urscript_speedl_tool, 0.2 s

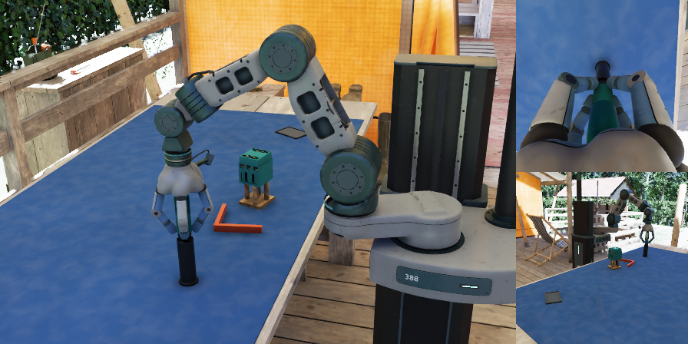R -189 677 1262, 0 100 0, 11 0 -99, 31, tips 0 -22 158, 24 0 157, 0 28 158, -26 0 157. Base. Camera 823, -1 40 92, 100 3 0

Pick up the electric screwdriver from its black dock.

speedl(in_tool([0.000, 0.000, 0.000, 0.00, 0.00, 0.00]), a=5)
rq_move(234)
set_thumb([0.000, 0.106, -0.072])
set_index([-0.142, 0.000, -0.119])
set_middle([0.000, -0.153, -0.117])
set_ring([0.150, 0.000, -0.118])
set_base([0.000, 0.000, 0.00])
